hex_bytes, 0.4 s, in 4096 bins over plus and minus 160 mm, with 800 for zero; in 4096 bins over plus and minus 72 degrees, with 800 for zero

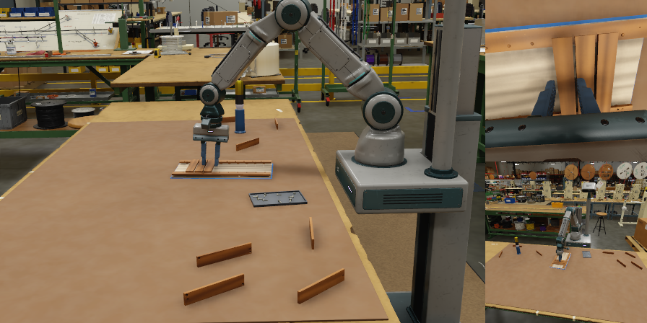R -115 515 1746, -7 100 0, -100 -7 7, 30. Base. Camera 547, -1 28 96, 100 2 0

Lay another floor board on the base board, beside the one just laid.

64877F67C8067F6855DC7800800800
